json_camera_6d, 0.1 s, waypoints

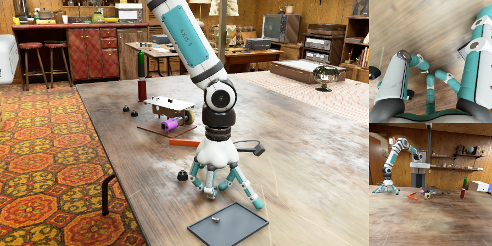R 78 172 800, 0 94 34, -84 18 -51, 20, tips 0 -18 133, 111 -36 131, 10 15 133, -11 14 133, -113 -37 129. Base. Camera 437, 0 -94 -35
{"arm": {"position": [0.078, 0.172, 0.800], "rotation": [0.541, 0.291, -0.789, -0.841, 0.184, -0.509], "gripper": 0.020, "thumb": [0.000, -0.018, 0.133], "index": [0.111, -0.036, 0.131], "middle": [0.010, 0.015, 0.133], "ring": [-0.011, 0.014, 0.133], "little": [-0.113, -0.037, 0.129]}, "base": [0.000, 0.000, 0.000]}

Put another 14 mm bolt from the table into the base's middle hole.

{"arm": {"position": [0.078, 0.172, 0.800], "rotation": [0.541, 0.291, -0.789, -0.841, 0.184, -0.509], "gripper": 0.008, "thumb": [0.000, -0.011, 0.133], "index": [0.112, -0.036, 0.129], "middle": [0.006, 0.009, 0.133], "ring": [-0.007, 0.009, 0.133], "little": [-0.113, -0.037, 0.129]}, "base": [0.000, 0.000, 0.000]}
